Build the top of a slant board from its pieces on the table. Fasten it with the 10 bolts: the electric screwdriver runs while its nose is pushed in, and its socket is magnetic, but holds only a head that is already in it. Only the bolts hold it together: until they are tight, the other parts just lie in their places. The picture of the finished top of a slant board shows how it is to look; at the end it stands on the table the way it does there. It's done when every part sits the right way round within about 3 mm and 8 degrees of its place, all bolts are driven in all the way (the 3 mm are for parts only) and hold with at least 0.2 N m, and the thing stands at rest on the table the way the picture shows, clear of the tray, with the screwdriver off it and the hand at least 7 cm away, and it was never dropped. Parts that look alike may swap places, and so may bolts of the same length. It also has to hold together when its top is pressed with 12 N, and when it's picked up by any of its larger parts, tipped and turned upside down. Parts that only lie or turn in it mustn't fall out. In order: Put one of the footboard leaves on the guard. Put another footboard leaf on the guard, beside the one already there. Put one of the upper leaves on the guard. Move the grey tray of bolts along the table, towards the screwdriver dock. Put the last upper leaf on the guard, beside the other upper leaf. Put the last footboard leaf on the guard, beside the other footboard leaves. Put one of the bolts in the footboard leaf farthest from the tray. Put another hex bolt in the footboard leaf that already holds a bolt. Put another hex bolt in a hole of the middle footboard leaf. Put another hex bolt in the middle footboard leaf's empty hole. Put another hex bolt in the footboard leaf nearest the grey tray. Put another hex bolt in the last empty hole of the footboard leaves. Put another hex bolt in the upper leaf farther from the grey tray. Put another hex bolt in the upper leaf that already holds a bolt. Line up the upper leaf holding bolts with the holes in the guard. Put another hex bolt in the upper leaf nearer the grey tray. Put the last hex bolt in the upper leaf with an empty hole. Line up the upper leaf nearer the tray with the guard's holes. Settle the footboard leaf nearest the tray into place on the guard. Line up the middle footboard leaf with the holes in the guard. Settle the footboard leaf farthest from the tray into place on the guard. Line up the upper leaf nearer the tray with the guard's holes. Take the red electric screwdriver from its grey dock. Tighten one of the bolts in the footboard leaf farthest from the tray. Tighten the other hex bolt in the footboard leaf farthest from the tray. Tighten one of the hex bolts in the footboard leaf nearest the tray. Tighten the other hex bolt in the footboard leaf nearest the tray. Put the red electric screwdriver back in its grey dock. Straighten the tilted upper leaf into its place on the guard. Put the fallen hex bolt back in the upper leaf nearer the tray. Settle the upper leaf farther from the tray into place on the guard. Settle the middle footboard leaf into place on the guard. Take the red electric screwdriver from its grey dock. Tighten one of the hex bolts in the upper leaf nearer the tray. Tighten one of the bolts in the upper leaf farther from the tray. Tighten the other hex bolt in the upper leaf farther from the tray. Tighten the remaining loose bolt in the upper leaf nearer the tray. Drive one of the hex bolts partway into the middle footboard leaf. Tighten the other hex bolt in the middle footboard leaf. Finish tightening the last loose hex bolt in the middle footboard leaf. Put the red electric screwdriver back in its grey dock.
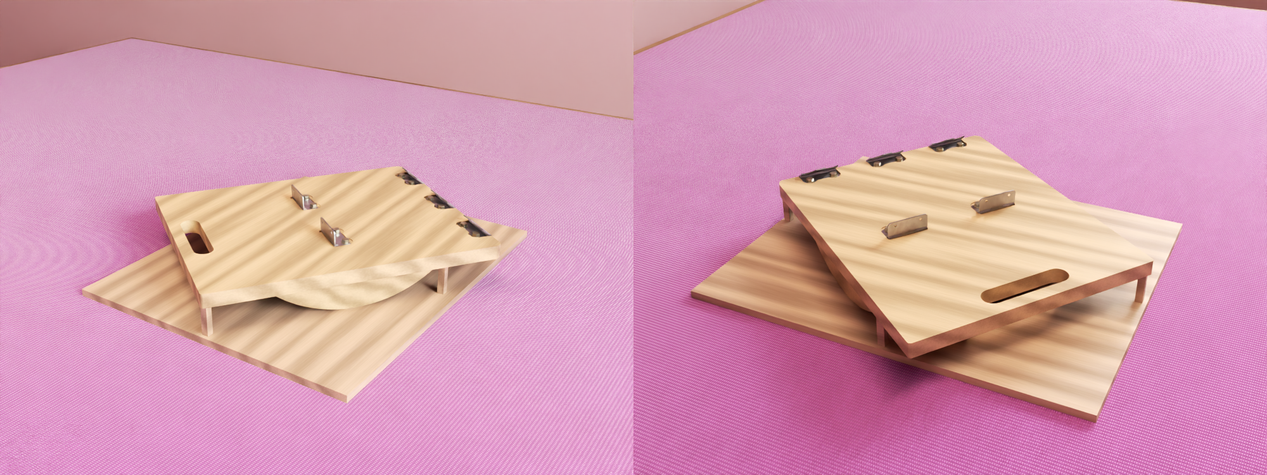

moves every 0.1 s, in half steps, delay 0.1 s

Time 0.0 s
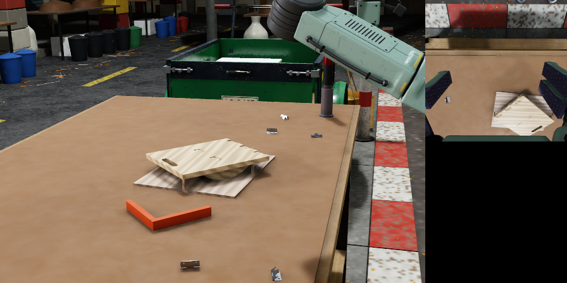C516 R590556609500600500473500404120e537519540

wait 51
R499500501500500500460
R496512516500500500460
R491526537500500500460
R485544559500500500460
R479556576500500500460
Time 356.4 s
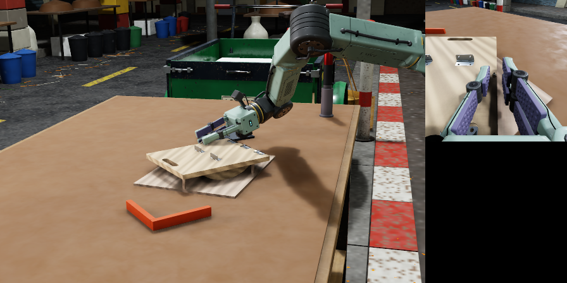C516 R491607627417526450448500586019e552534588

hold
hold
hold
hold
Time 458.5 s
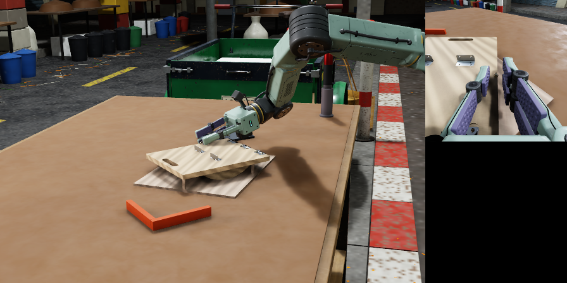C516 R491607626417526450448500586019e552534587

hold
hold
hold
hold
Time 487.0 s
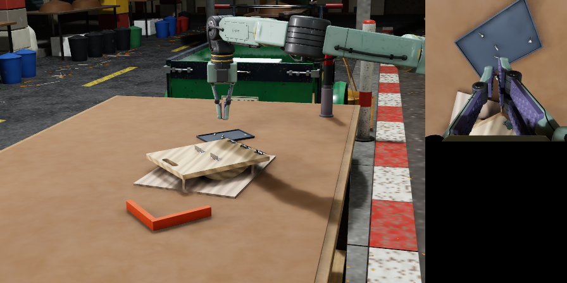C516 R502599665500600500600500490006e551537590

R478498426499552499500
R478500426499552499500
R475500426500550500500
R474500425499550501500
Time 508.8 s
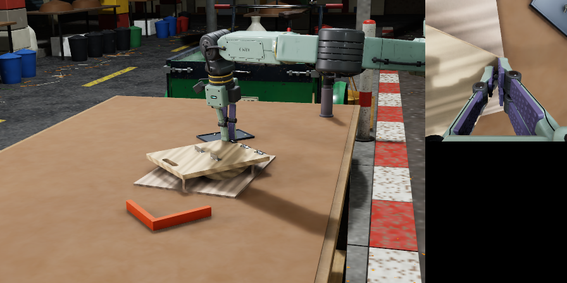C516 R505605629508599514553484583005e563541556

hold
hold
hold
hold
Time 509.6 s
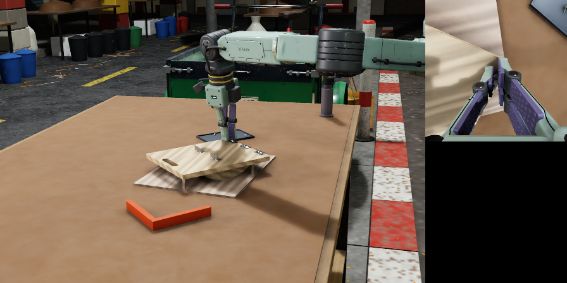C516 R505605629508599514553484583005e563541556

hold
hold
R500500497
hold
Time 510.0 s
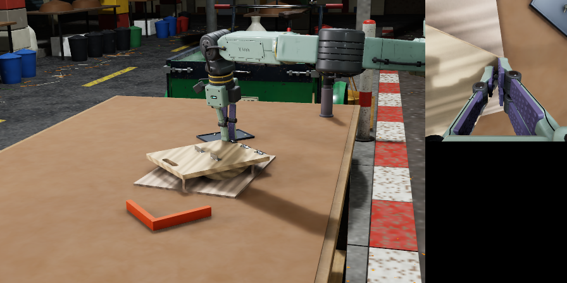C516 R505605629508599514553484583005e563541556

R500500497499500499514
R500500497499500499503
hold
hold
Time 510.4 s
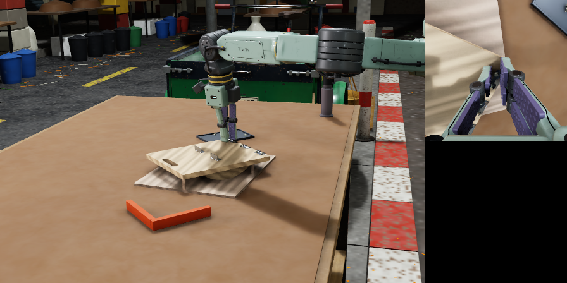C516 R505605629509599513553484583011e563541556

R499500501
R499496501
R500492500
R500488500
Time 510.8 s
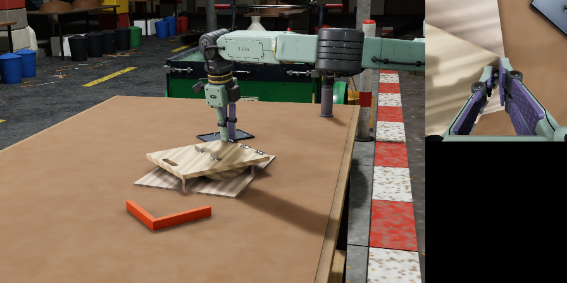C516 R505604629509599513553484583008e562541557

R500486500500500500522
R500486500
R500486500500500500540
R500488500500500500540
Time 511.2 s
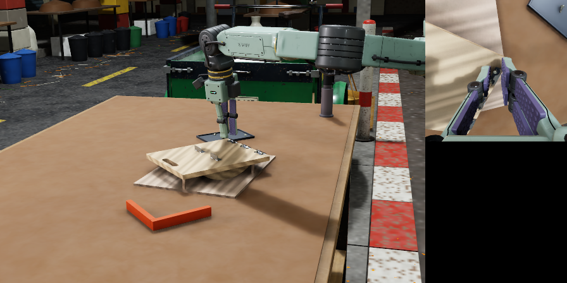C516 R505602629509599513553484583020e563540557

R500490500500500500533
R500492500
hold
hold
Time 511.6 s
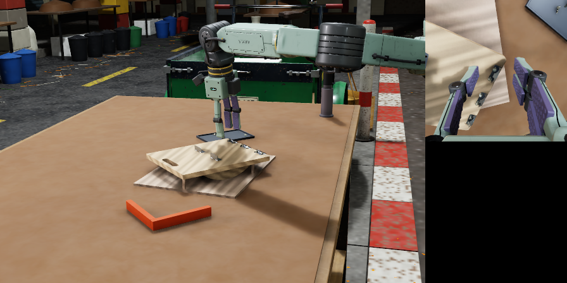C516 R505600629509599513553484583056e563539557

hold
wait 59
R500496503499500501464
R500486514499504501500
R500476534497510503500
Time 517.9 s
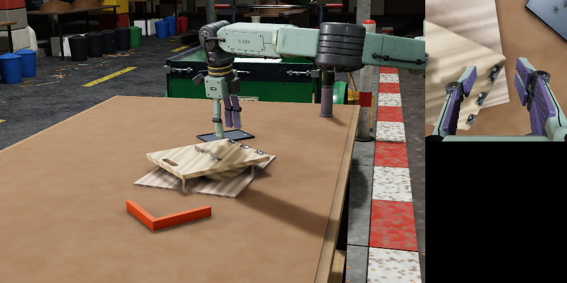C516 R505599629508599513553485583057e563538557

R498480566496518504500
R495492595494524506500
R493500607491528506500
R493502607491528508500
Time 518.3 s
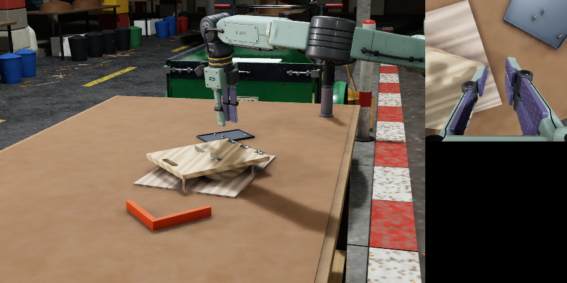C516 R504596642507599509563488577023e558536567

R494502600493528510500
R496502602494528508500
R495514592496526507500
R496528579496522507500
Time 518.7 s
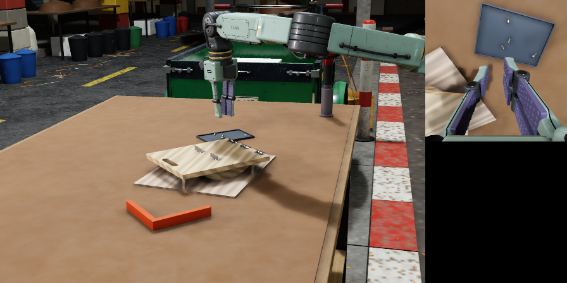C516 R503596664503600502578496562022e552535588

R497550545497514506500
R500562520500506503500
R501560501501502501500
R503548500
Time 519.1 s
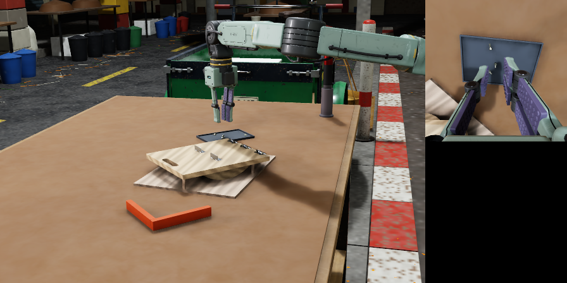C516 R502605675500600499585500553022e550540598

R503526497
R501510499
hold
R500500500
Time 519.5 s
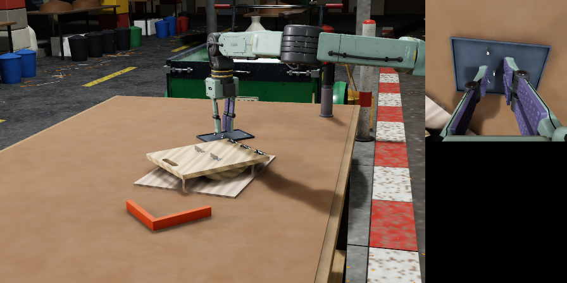C516 R503612675500600500585500553022e549543598

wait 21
R499502499500502500490
R496506499500506500500
R496510499500508500500
R500512500500506500500
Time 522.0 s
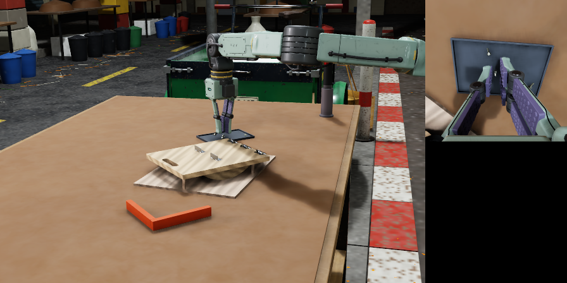C516 R502613675500600500586500551012e549543598

R503512500
R500512500
R499508501
R499504501
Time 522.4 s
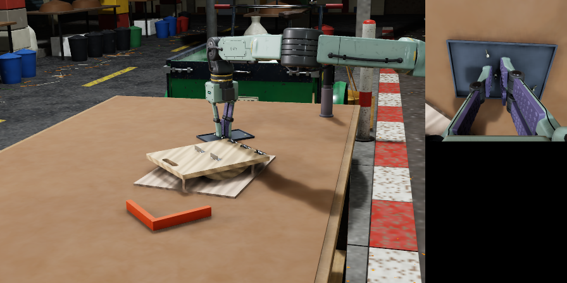C516 R502615675500600500587500549012e549545598

hold
R500500500500500500494
hold
hold
hold
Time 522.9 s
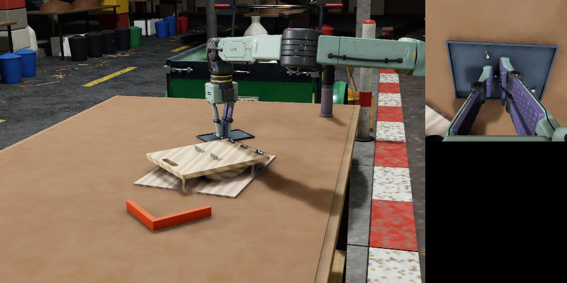C516 R502615675500600500587500549007e549545598

hold
R500500500500500500497
hold
hold
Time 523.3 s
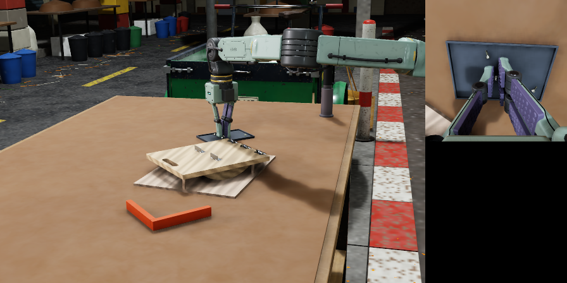C516 R502615675500600500587500549007e549545598

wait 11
R499484499
R499462496
R496438484500506500500
R493426470500516500500
